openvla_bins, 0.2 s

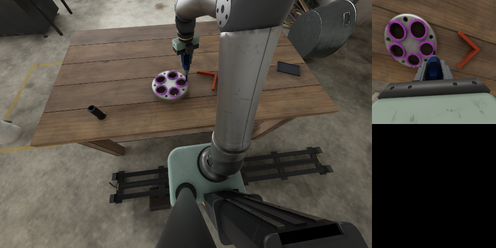R 0 -318 640, 1 40 92, 89 -43 18, 33. Base. Camera 631, 0 -40 -91

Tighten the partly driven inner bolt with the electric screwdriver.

128 128 128 128 128 128 54 128 128 128
